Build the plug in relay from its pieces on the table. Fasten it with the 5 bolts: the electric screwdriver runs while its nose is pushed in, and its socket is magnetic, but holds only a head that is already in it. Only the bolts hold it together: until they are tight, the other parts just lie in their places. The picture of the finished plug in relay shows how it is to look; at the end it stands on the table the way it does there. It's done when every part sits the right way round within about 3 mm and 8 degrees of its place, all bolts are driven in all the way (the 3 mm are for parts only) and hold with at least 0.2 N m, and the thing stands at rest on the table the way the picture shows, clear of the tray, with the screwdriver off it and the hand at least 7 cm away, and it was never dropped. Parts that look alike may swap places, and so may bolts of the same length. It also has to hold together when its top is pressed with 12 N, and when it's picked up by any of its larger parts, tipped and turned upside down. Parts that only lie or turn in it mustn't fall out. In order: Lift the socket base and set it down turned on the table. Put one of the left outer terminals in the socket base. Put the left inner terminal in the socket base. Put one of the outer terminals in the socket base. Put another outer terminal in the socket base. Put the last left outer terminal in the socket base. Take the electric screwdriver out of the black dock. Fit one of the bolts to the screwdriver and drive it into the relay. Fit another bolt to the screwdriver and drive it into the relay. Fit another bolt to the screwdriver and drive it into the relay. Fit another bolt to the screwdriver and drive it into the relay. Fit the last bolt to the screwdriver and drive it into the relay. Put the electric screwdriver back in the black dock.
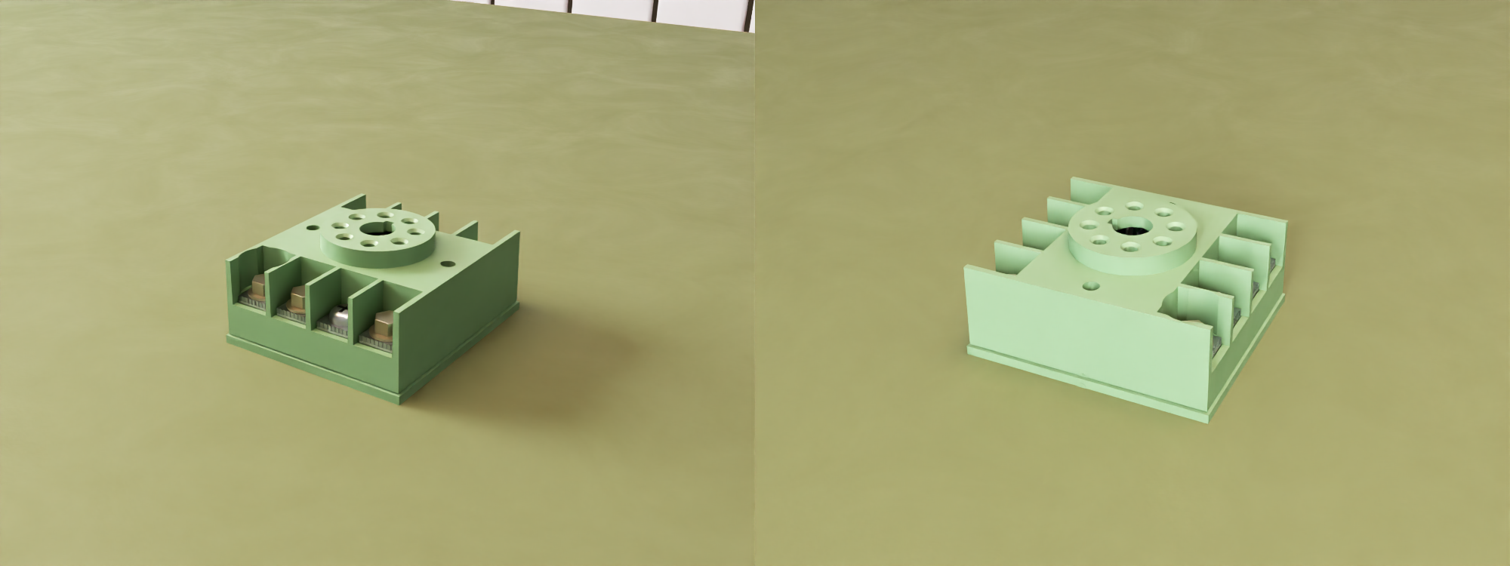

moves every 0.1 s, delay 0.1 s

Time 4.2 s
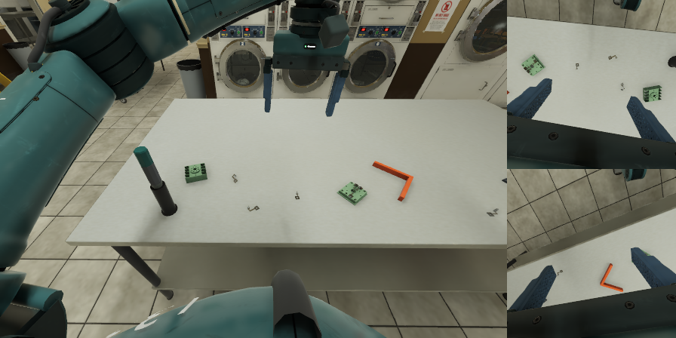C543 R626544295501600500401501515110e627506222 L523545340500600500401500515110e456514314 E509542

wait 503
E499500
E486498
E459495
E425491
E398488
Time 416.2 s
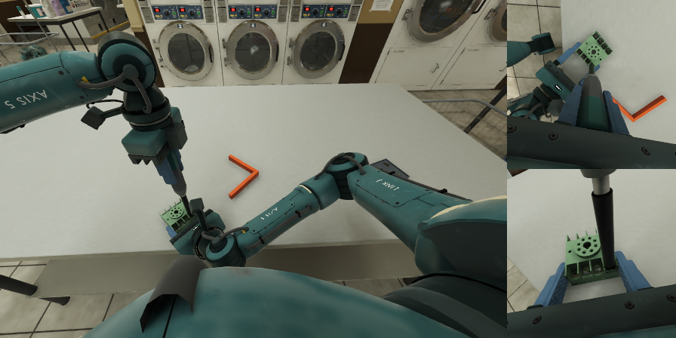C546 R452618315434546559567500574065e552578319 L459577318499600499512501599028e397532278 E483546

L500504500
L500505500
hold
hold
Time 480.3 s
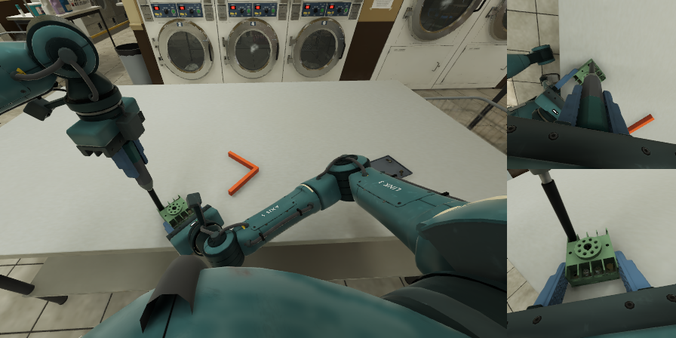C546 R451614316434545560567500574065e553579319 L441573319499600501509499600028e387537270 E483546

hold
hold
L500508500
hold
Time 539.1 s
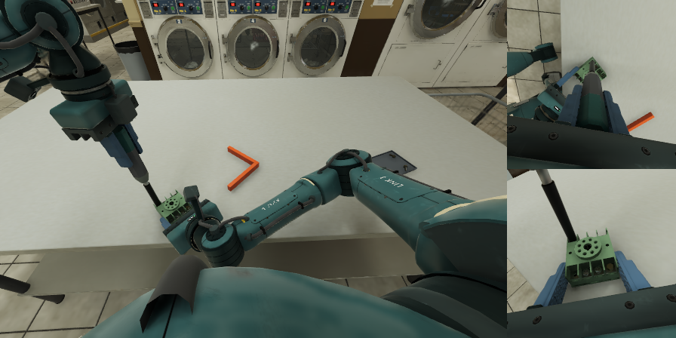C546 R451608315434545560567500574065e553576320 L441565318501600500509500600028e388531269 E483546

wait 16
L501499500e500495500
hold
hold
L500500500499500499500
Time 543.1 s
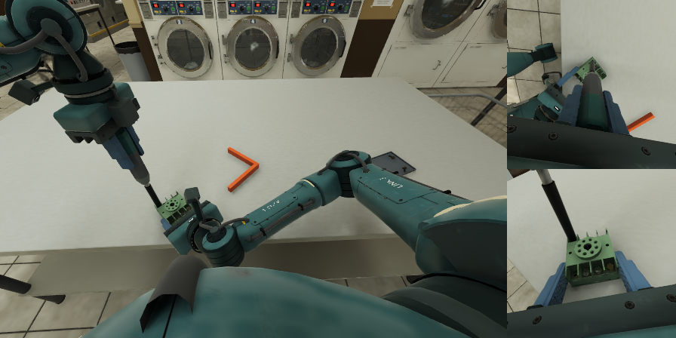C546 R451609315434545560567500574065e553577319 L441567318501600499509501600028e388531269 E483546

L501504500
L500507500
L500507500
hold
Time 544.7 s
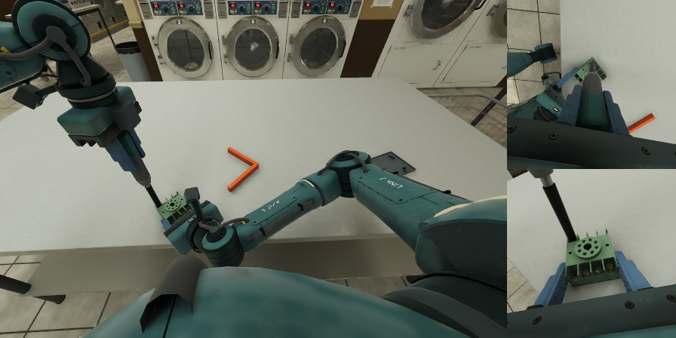C546 R451609315434545560567500574065e553577320 L441568319501600499509501600028e388532269 E483546

L500506500
hold
hold
hold
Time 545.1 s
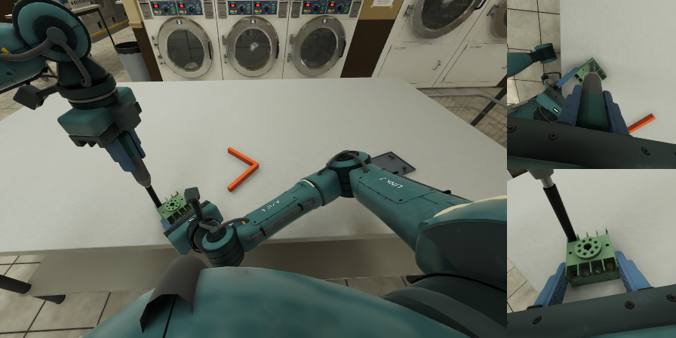C546 R451609315434545560567500574065e553577320 L441568319501600499509500600028e388532269 E483546

L500506500
hold
hold
hold
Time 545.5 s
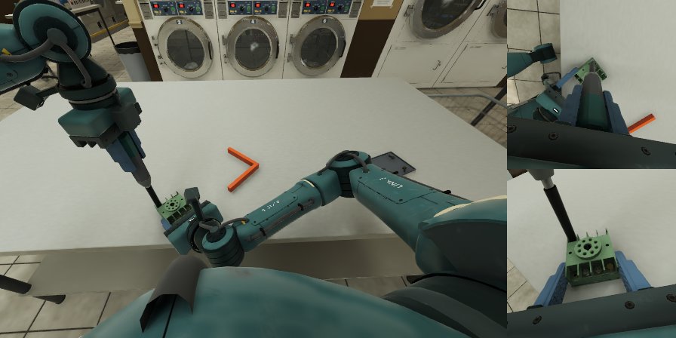C546 R451609315434545560567500574065e553577320 L441569319501600499509500600028e388532269 E483546

L500506500
hold
hold
hold
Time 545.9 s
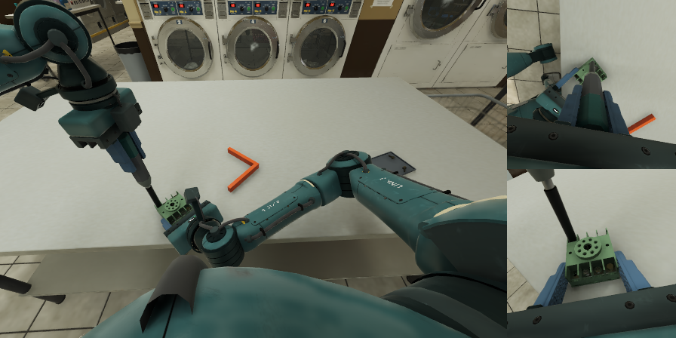C546 R451609315434545560567500574065e553577320 L441569319501600500509500600028e388532269 E483546

hold
hold
hold
Le501515503
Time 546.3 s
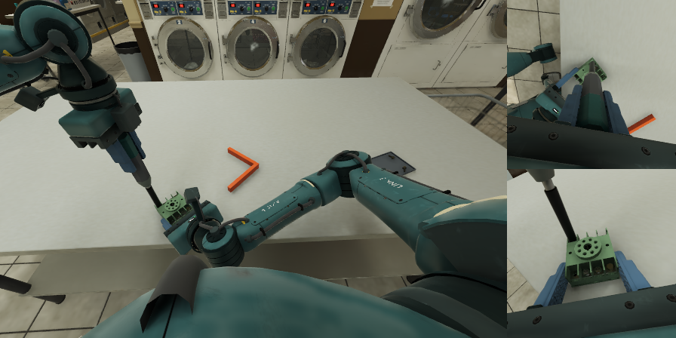C546 R451609315434545560567500574065e553577320 L441569319501600499508500600028e388532269 E483546

L501505500
hold
hold
hold
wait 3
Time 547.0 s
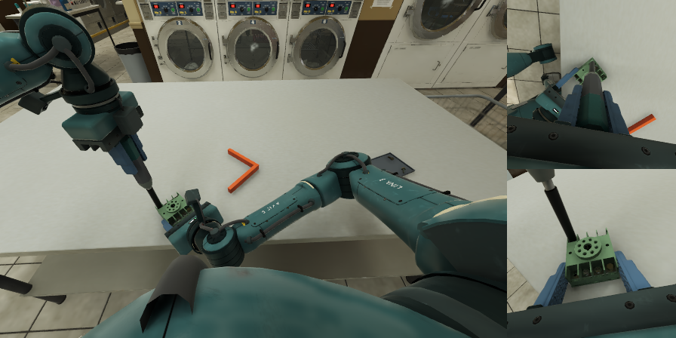C546 R451611315434545560567500574065e553578319 L441570319500600499509501600028e388537270 E483546

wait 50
L500503500
L501501500e499495498
Re500501500 L501500500
L501500500
hold
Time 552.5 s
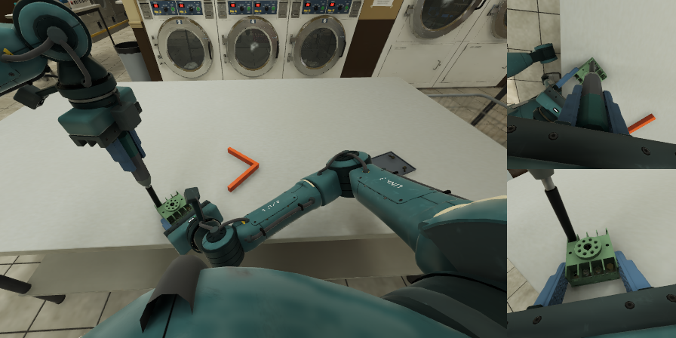C546 R451609315434545560567500574065e553577319 L441568318500600499509501600028e388533270 E483546

hold
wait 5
L501503500
L501504500
L501505500
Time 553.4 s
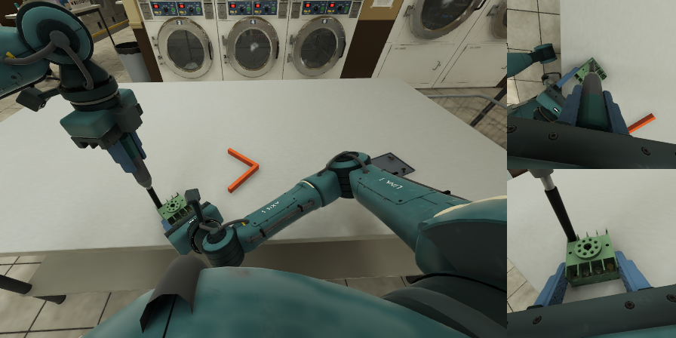C546 R451610315434545560567500574065e553577319 L441569318500600499509501600028e388534270 E483546

hold
L500504500
L500505500
hold
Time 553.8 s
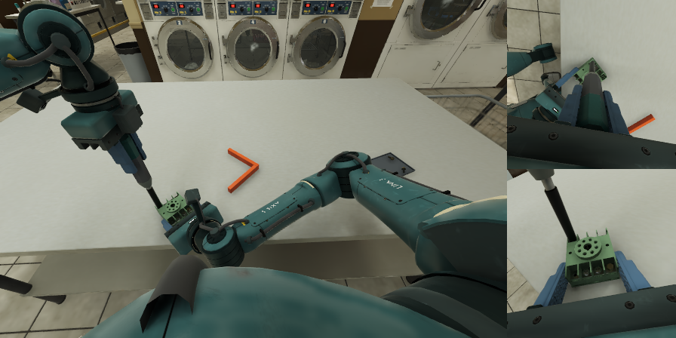C546 R451610315434545560567500574065e553577319 L441570318500600499508501600028e388534270 E483546

L501505500
hold
hold
L501505500
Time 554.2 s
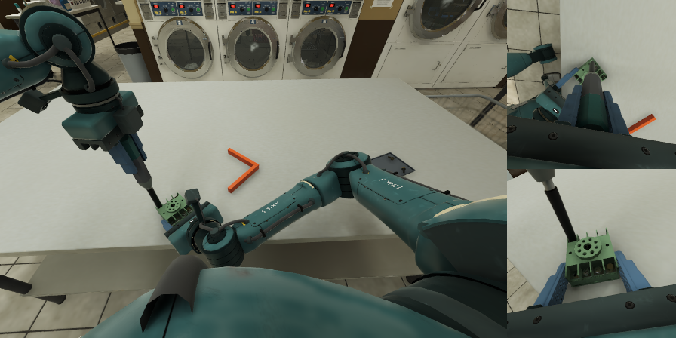C546 R451610315434545560567500574065e553577319 L441570319500600499509501600028e388534270 E483546

hold
hold
L500505500
L500506500
hold
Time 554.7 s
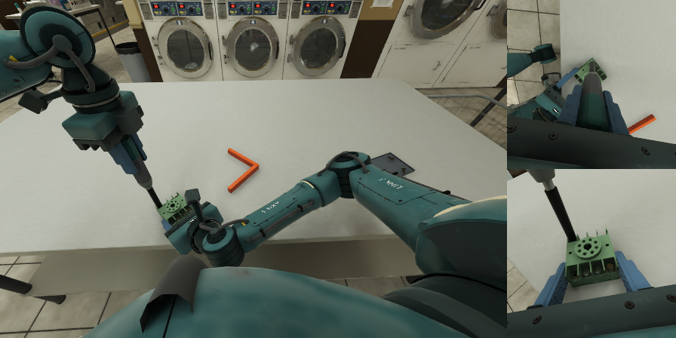C546 R451610315434545560567500574065e553578319 L441570319500600499509501600028e388534270 E483546

L501505500
hold
hold
hold
L500506500
hold
L500505500
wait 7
Le500511501
hold
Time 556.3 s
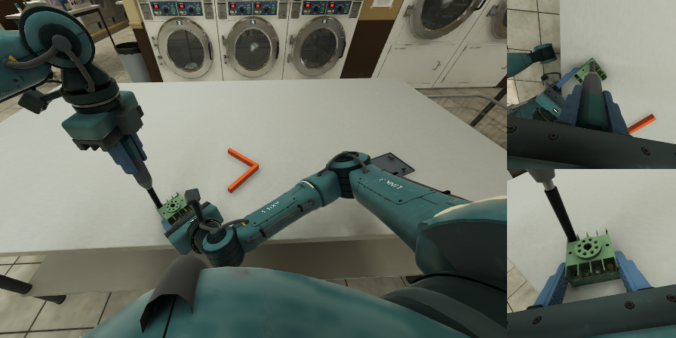C546 R451610315434545560567500574065e553578319 L441570318500600500509500600028e388534270 E483546

L501506500
hold
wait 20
L500505500
L500503500499499499500
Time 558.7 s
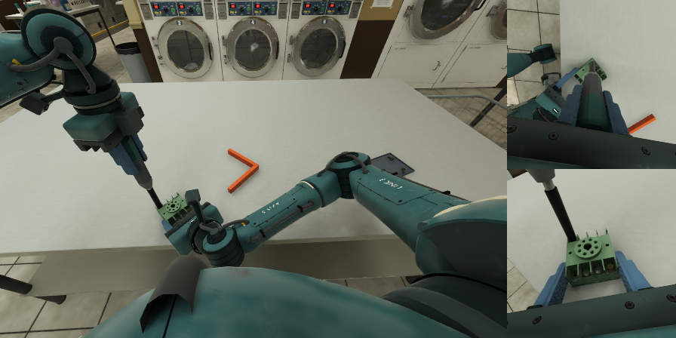C546 R451611315434545560567500574065e553578319 L441571318500600500509500600028e388537270 E483546

L500501500499498499500e498495498
Re500501500 L500500500
L499499500499498499500e498491497
L499498500
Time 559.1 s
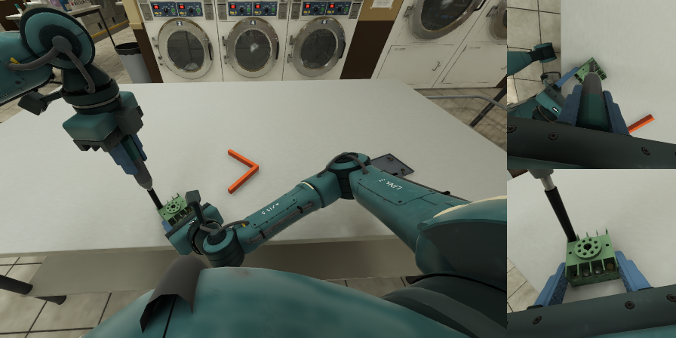C546 R451611315434545560567500574065e553577319 L441570319500600500507500600028e388535270 E483546

L500497500e499489497
L500494500
L500492500e500489498
L500491500
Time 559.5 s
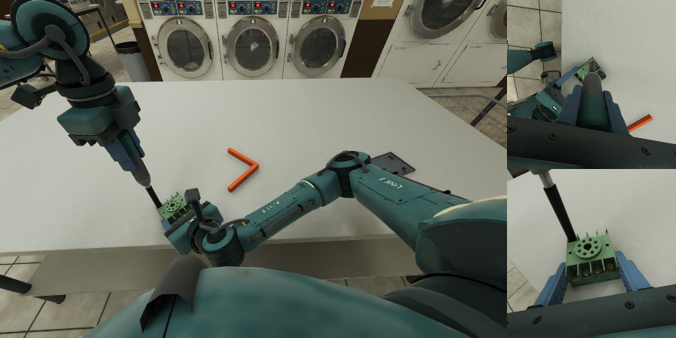C546 R451610315434545560567500574065e553577319 L441567318501600499506501600028e388531269 E483546

L500494500e500490498
L499494500
L499494500e500490497
hold
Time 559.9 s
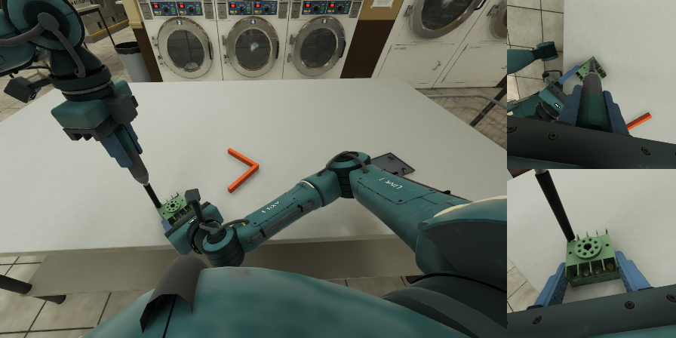C546 R451610315434545560567500574065e553577319 L441565318501600498506501600028e388527268 E483546

hold
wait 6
R500503500
R500501500499500499514
R500501500499500499513
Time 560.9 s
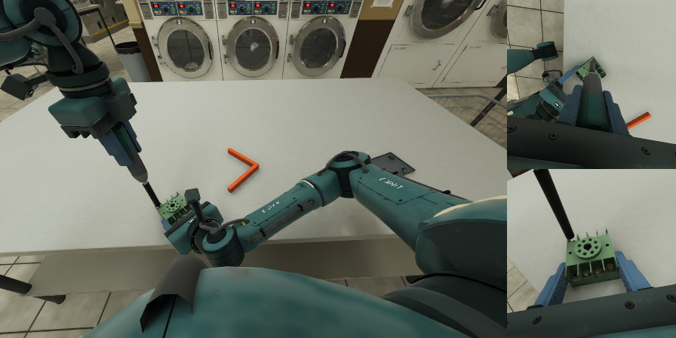C546 R451610315434545560567500574065e553577319 L441565318501600499506501600028e388525268 E483546

hold
hold
hold
hold
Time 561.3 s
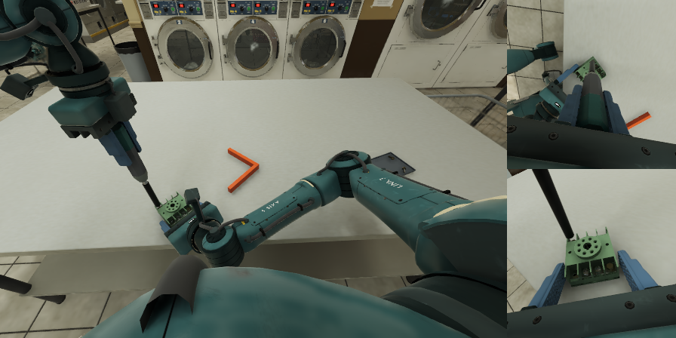C546 R451610315434546559567500574078e553577319 L441565318501600499506501600028e388525268 E483546

hold
hold
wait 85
R504496496
R508491492
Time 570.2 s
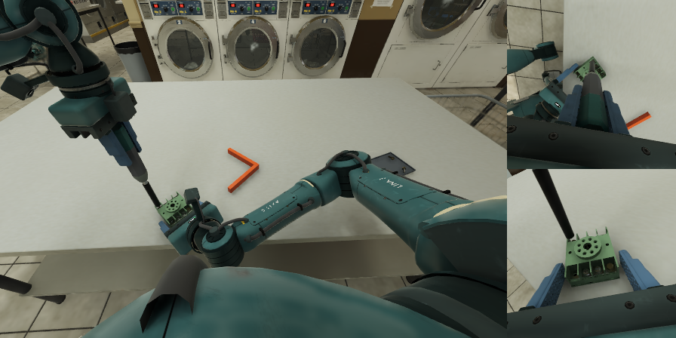C546 R451610315434546559567500574078e553577319 L441565318501600499506501600028e388525268 E483546

R512486489
R515482487
R515479488499501501500
R513477492498503502500
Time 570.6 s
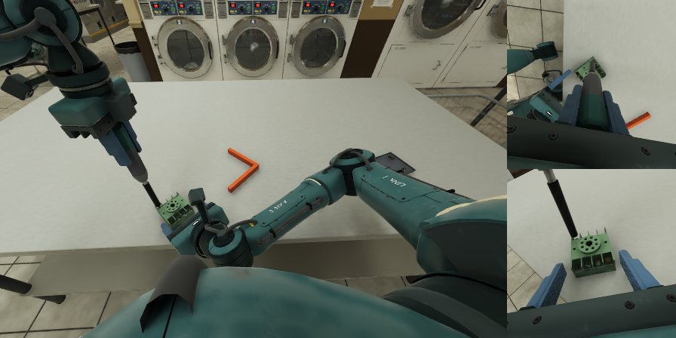C546 R456604310434546559567500574078e555576320 L441565318501600499506501600028e388525268 E483546

R512477499494508504500 L500494500
R513477506488513508500 L500487500
R513480512484517511500 L502478499501499500500e503484498
R512484516483520511500 L505472499e505476498
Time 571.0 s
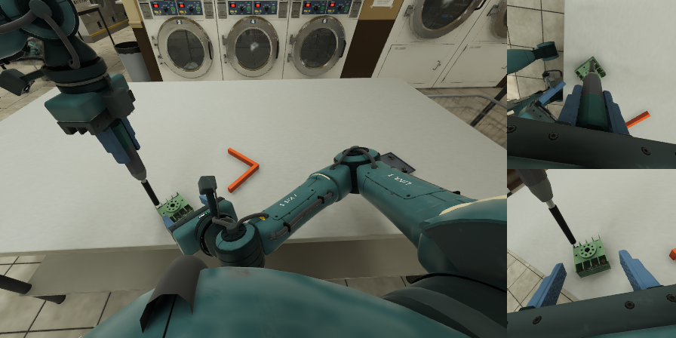C546 R462594310438548562574513566078e557575320 L441562318501600499506501600028e388523268 E483546

R512488517483521512500 L512469497
R514492518483521513496 L521470494e513473501
R516495518483521512500 L524475493501501499500e514474500
R516495517484522512497 L521478493
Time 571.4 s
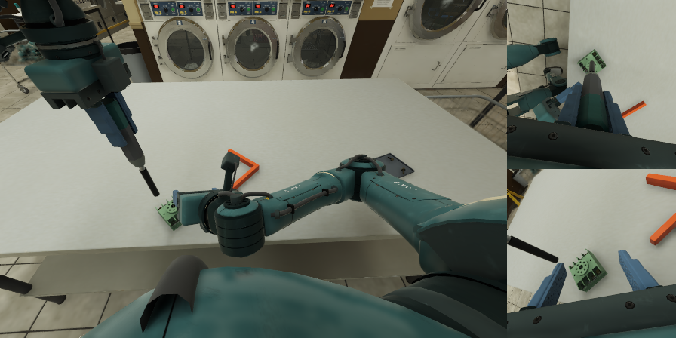C546 R468590317448555566585541533074e559580318 L446551317501600499505501600028e392514268 E483546

R516497517485522512500 L515484495
R517500517485523512496 L510489497e507488500
R518501517486523512500 L505494498
R518501517486523512496 L502497499
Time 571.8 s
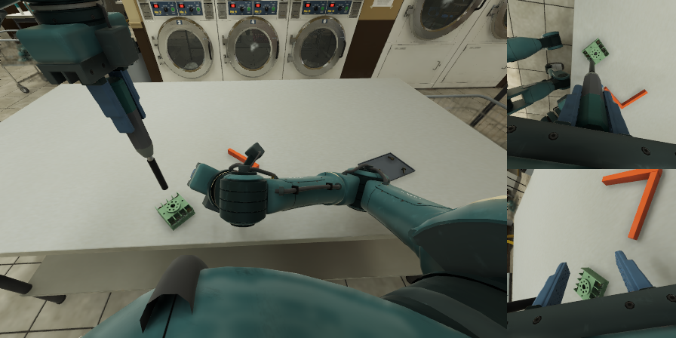C546 R475588325460562567580560492067e561585314 L453543315502600500506500600028e396507268 E483546

R520503517487523512500
R521503516488523512496
R521504515488524511500
R522504514488524511497
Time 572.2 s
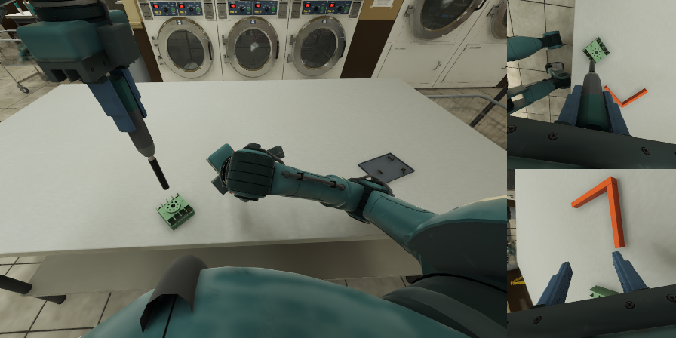C546 R484589332471570566558568454059e563590310 L454543314502600500506500600028e397506268 E483546

R522504514489524511500
R523505514489524511496
R524505514489525511500
R525506513490525510496e505506494
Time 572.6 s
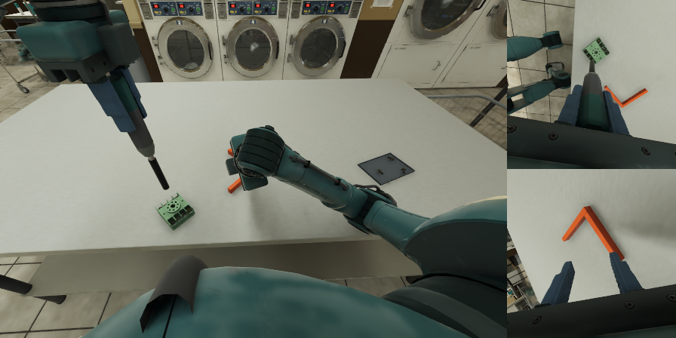C546 R494591339482577561523563426052e564594306 L454543315502600500506500600028e397506268 E483546

R525506511491525509500e514496502
R525506510492525509497e521488507
R526505510492525509500e522487506 L500498500
R526506510492525509496e520489504
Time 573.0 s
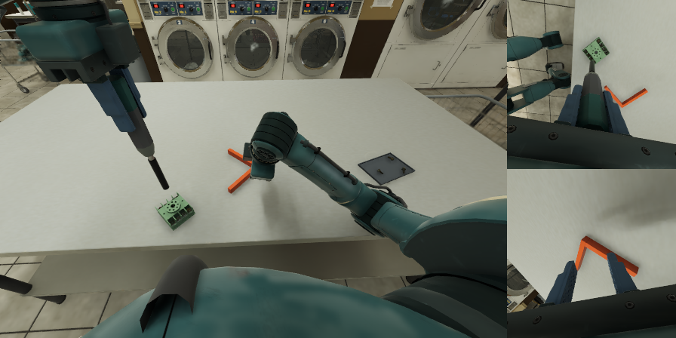C546 R504593343490583555489554417045e570593306 L454543315502600500506500600028e397506268 E483546

R526506509493526509500e519491501 L500499500
R526507508493526509497e518493499
R527507506493526509500e519494497
R528505506494526508496e519493497
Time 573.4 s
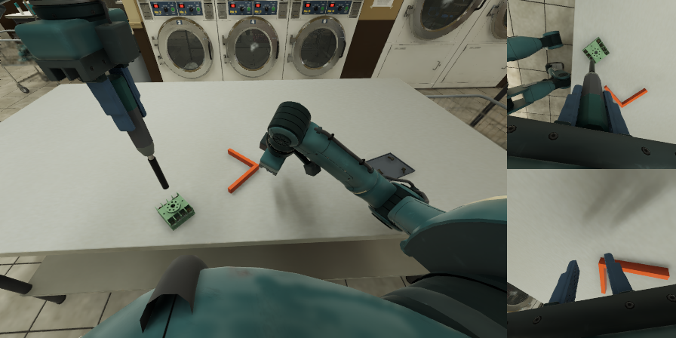C546 R517597348499589546446538425038e578589306 L454543315502600500506499600028e397506268 E483546

R528505506494526507500e518493496
R529505505494527507496e517494495
R529505504495527507500e517495495
R529504504495527507497e521489496
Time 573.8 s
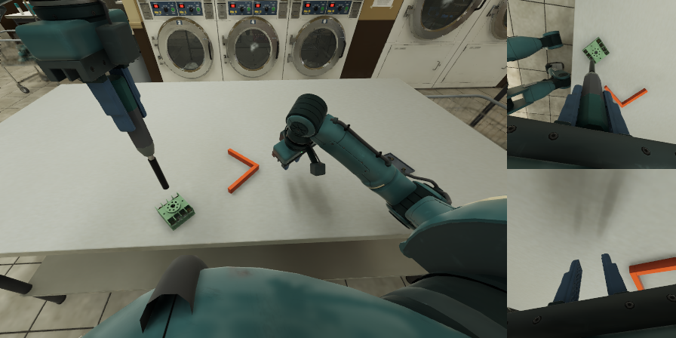C546 R528599350505592538419526447030e586586305 L454543315502600500506499600028e397506268 E483546

R528503504496527507500e525482497
R528502503496527506496e527477497
R528502502496527506500e527475496
R528502502496527505496e526473495
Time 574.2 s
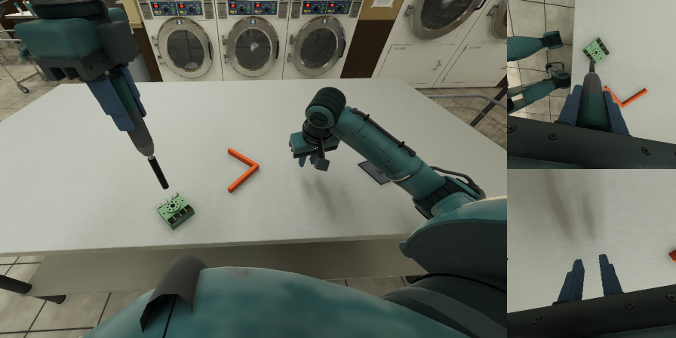C546 R540600352508595529402514483023e597579303 L454542315502600500506500600028e397506268 E483546

R527502501497527505500e524472494
R528501500497527505496
R529500500497528505500e516488490
R527499501497528504500
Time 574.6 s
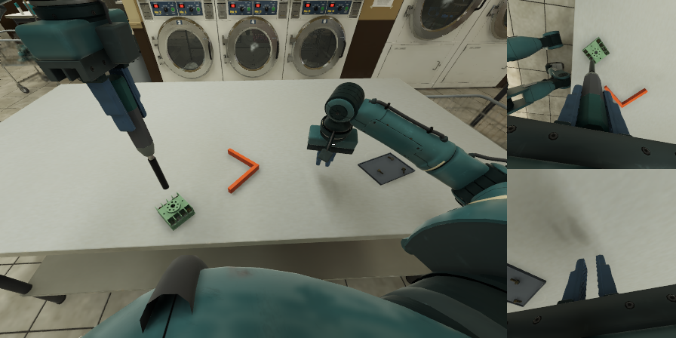C546 R554601352510598518404505529015e607568300 L454543315502600500506499600028e397506268 E483546

R527498501498528504500
R527499499498528504500
R528499499499528503500
R527498500499528503503
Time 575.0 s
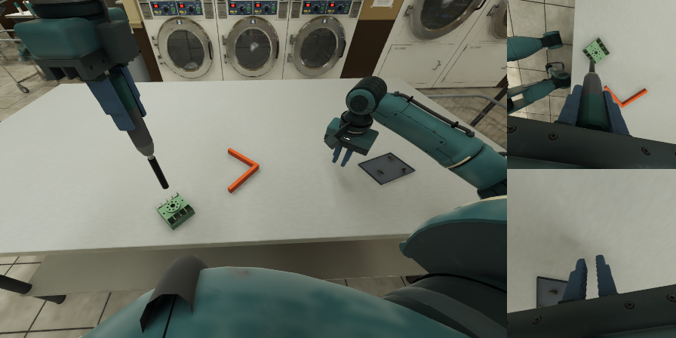C546 R566601352510599510425501566015e613565296 L454542315502600500506500600028e397506268 E483546

R526497499499527503500
R525495498499528503497
R525495499499529503500
R525495500499528502500
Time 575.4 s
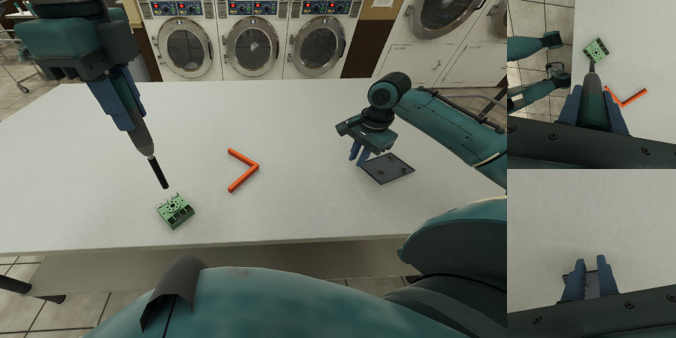C546 R577600352509599505455499589017e618560291 L454542315502600500506500600028e397506268 E483546

R524495500499528502500
R524494499500529502500
R523495499500530502500
R522495500500529503500
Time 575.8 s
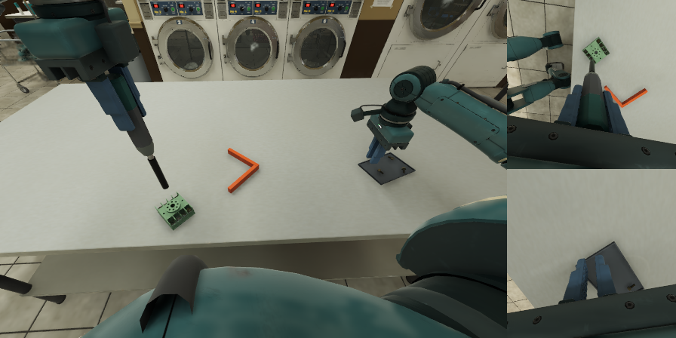C546 R589597352505600500503500600013e621556287 L454542315502600500506500600028e397506268 E483546

R521496500500529503500e507483491
R521497501500531502500
R518502501500529502500
R516509501500526502500
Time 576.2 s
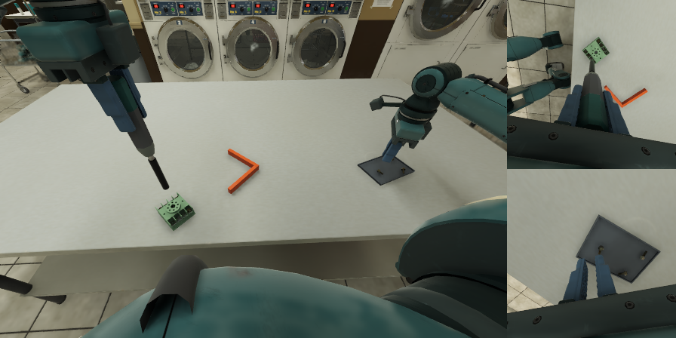C546 R598596352501600499548501588013e624550283 L454543315502600500506499600028e397506268 E483546

R511515501501519501500
R506520500501511501500
R502519500
R501515500500501500500
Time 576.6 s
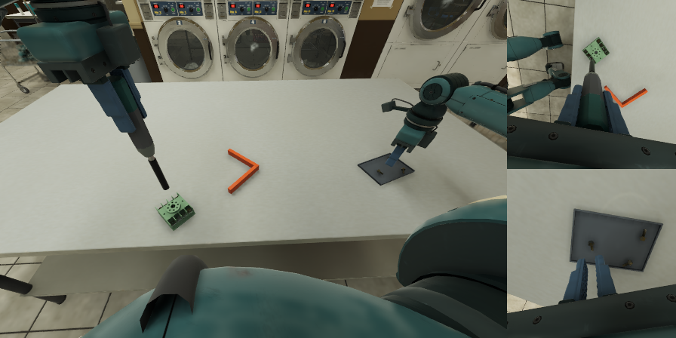C546 R603602352498600499571502570013e625546281 L454543315502600500506500600028e397506268 E483546

R500509500
hold
hold
hold
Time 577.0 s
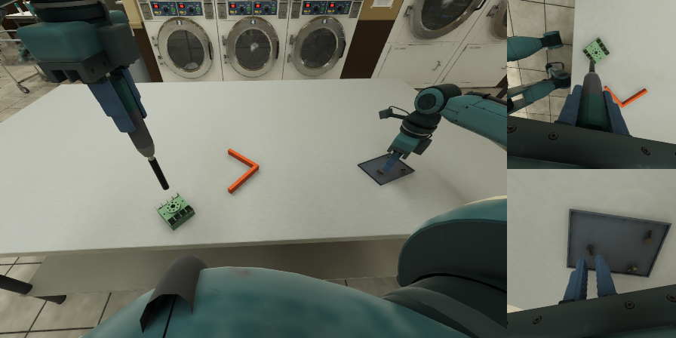C546 R603606352498600499572502569013e625547281 L454543315502600500506500600028e397506268 E483546

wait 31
R500501500
R500505500500501500500
R500510500
R500511500500502500500
R501510500500503500500
